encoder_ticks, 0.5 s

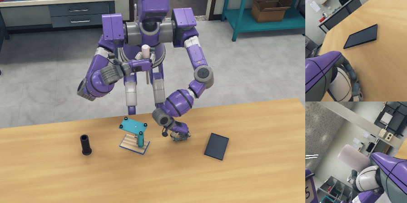R joints 81 30 -18 110 134 -68 57, 369 -33 492, -80 58 13, 59 80 4, 0, tips 35 63 103, 20 37 69, 5 36 68, -9 33 63. L joints 107 12 -108 76 70 -104 162, 512 105 -4, 0 3 -100, 4 -100 -3, 2, tips 18 -34 106, 18 -59 108, 7 -43 75, -10 -40 66. Torso joints 379. Base. Camera 1502 -246 1362, -68 13 -72, 17 99 3
2968,2384,1846,3298,3569,1274,2691,0,35,63,103,20,37,69,5,36,68,-9,33,63,3269,2181,817,2916,2839,865,3886,2,18,-34,106,18,-59,108,7,-43,75,-10,-40,66,379,0,0,2048

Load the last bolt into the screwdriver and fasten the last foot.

2971,2384,1846,3297,3568,1273,2691,0,34,65,102,21,46,57,6,45,57,-10,42,54,3266,2180,816,2912,2837,868,3885,0,18,-42,103,19,-53,105,7,-43,72,-10,-40,63,379,0,0,2048
